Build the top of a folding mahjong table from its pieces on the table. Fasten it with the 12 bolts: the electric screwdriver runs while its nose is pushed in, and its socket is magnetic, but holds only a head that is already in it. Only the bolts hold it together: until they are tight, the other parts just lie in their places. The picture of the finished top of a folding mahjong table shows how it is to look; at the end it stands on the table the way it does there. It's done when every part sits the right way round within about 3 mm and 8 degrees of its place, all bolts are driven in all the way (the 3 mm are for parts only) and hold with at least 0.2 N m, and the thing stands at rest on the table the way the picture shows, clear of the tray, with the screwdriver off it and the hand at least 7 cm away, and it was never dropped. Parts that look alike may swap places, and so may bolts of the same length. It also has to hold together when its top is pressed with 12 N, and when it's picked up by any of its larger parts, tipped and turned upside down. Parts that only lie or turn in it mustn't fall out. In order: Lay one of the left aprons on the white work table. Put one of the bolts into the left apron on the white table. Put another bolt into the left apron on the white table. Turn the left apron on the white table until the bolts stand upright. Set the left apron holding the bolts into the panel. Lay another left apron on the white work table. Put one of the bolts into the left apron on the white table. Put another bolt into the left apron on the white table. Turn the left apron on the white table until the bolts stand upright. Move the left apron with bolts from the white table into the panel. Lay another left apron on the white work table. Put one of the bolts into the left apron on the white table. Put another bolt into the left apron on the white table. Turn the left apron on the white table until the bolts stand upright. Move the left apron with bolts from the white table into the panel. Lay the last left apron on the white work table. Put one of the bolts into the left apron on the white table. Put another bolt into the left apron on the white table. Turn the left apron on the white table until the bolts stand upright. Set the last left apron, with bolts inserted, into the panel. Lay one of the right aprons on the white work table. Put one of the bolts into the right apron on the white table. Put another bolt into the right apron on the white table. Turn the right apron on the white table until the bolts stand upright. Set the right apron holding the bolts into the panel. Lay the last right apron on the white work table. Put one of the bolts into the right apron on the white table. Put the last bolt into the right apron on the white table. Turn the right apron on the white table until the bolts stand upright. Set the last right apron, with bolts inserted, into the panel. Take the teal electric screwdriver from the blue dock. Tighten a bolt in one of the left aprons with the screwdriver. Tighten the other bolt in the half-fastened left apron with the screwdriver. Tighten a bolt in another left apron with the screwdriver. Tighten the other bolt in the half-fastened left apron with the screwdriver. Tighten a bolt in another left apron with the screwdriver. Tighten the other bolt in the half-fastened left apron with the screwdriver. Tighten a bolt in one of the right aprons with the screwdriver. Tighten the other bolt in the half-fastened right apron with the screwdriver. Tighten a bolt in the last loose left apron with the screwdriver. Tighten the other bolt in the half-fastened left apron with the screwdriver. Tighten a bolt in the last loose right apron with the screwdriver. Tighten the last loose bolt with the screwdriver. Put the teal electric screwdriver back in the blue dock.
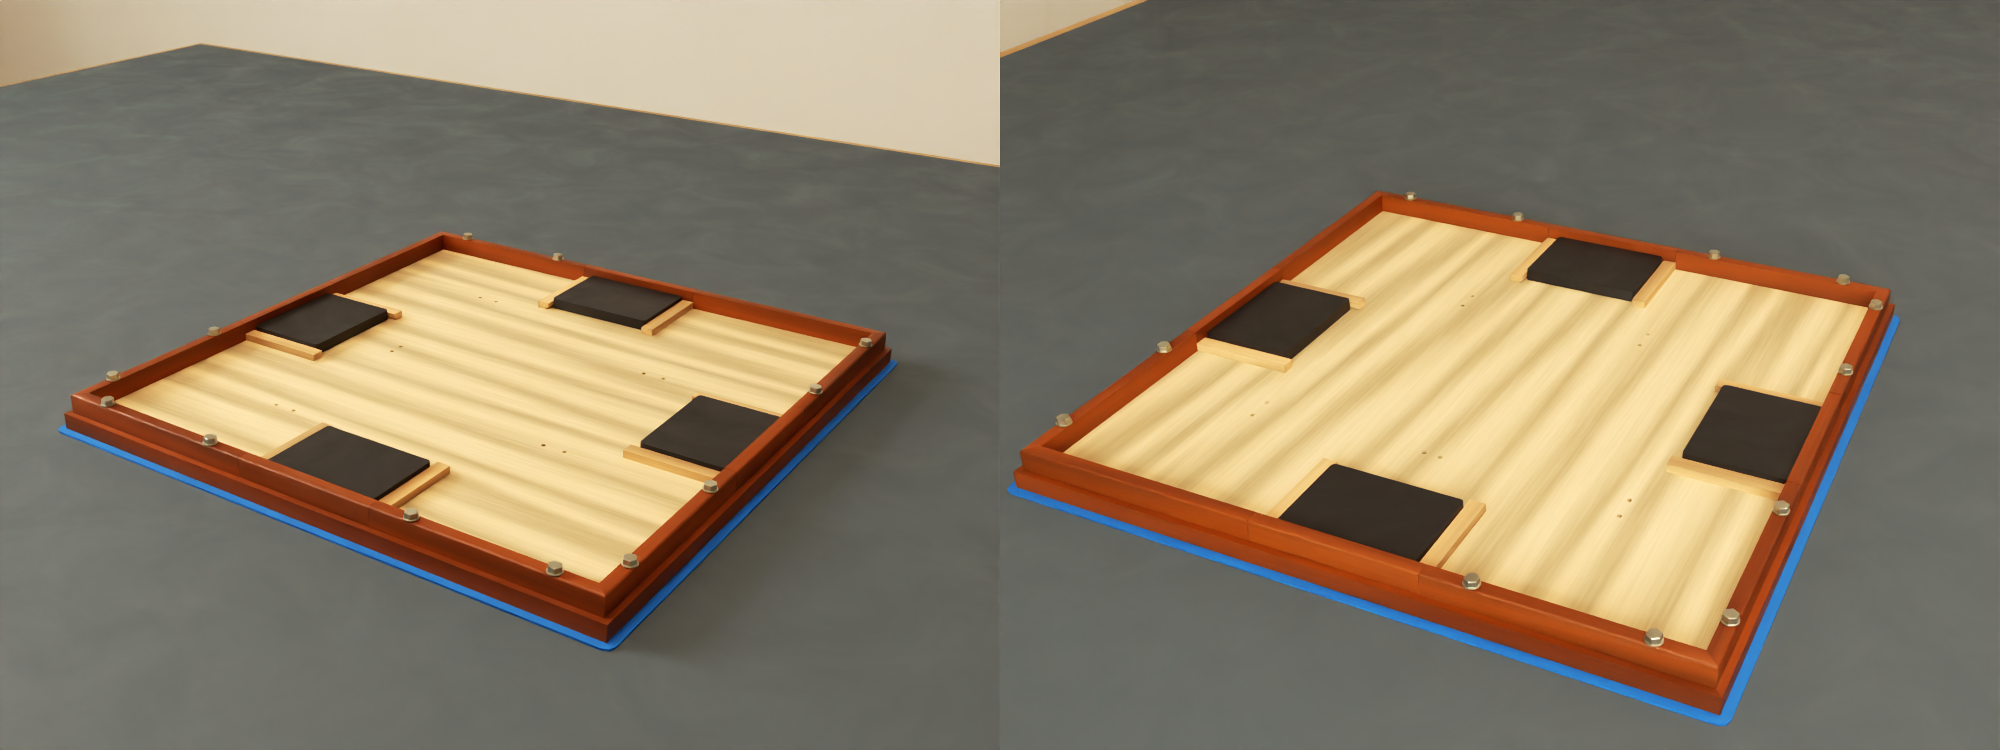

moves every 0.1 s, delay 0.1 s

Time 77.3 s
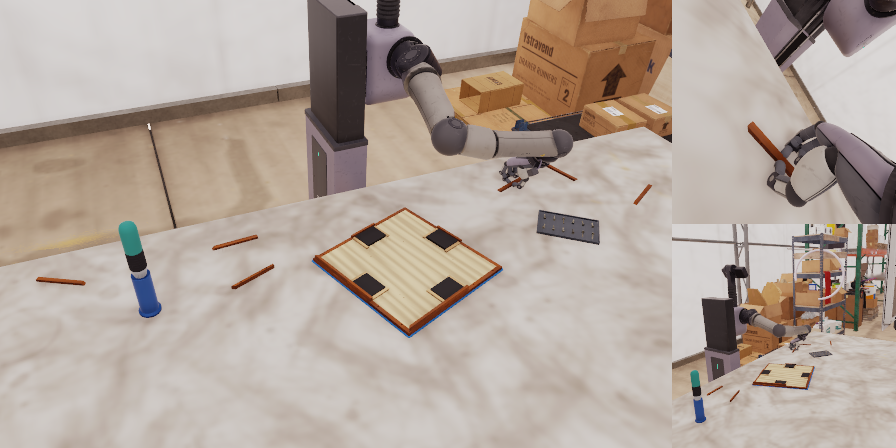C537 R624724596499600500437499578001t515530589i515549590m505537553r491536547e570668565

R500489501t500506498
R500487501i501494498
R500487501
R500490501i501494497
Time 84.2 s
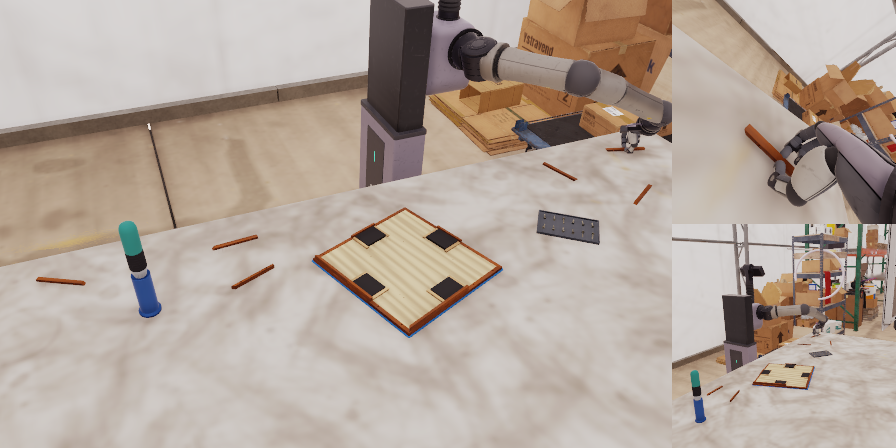C537 R719722641499600501505499600000t514531590i515549591m505537553r491536547e654647603

Rt500501500i500499500
Rt500499500i500501500
Rt500497500i500503500
hold
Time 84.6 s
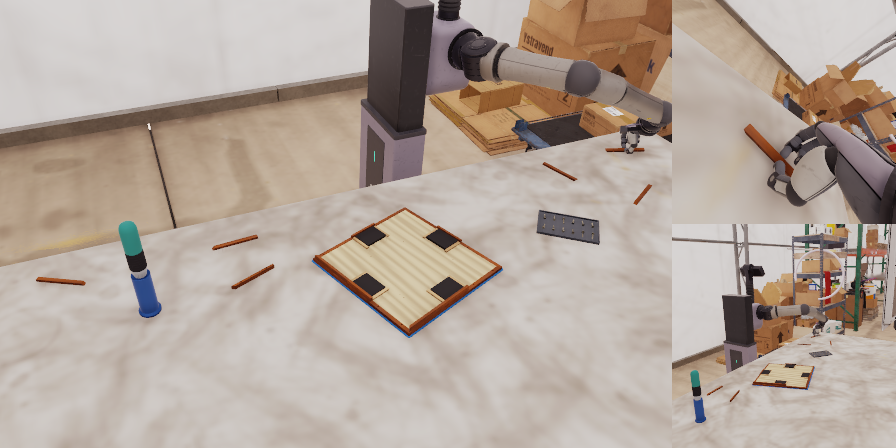C537 R719722641499600501505499600001t514530590i515549591m505537553r491536547e654647603

Rm500499503r500499502
Rt500495500i499504500m500500505r500499504
Ri499504500m500500505r500499504
Rm500500505r500499505
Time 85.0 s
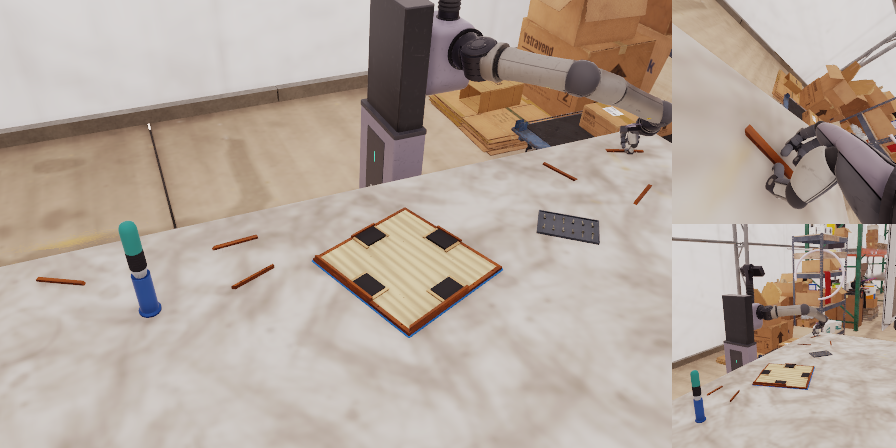C537 R719722641499600501505499600007t514526590i515553591m505537557r491535550e654647603

Rm500500504r500499504
Rm500500503r500499503
Rm500500502r500500502
hold
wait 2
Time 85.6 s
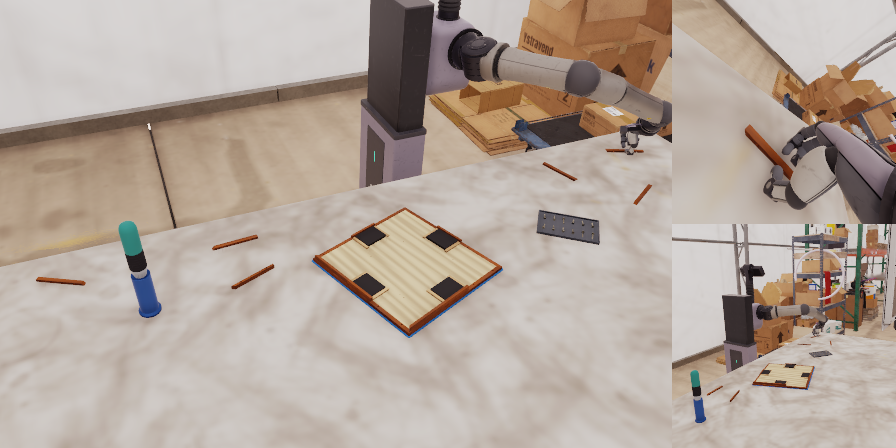C537 R719722641499600501505499600010t514524590i514556591m505537562r491534555e654647603

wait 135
R499493501
R499485501
R499470501
R499456500
R498449504500501501500
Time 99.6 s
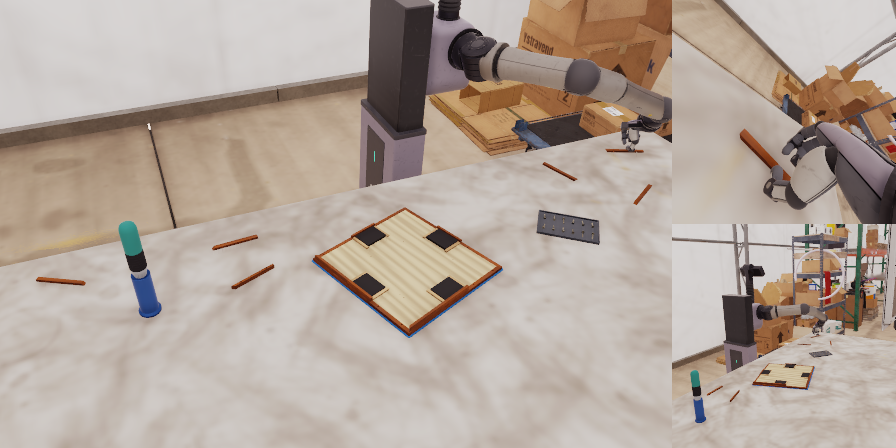C537 R719718641499600501505499600010t514524590i514556591m505537562r491534555e653646602

R497449510500502502500
R493462525501504504500
R490477540501505506500e501490503
R486491554501507507500
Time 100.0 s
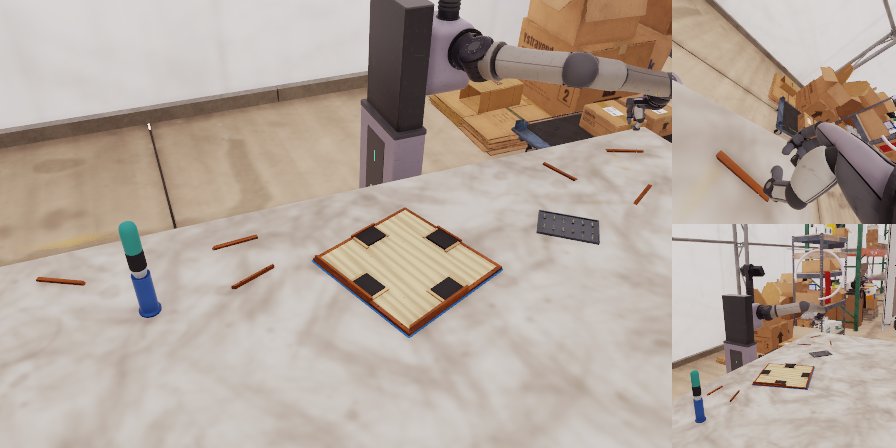C537 R718701644497600501507499600010t514524590i514556591m505537562r491534555e650640600

R485497560501508508500
R484499562502509508500
R484499561502509508500
R484500561502509508500
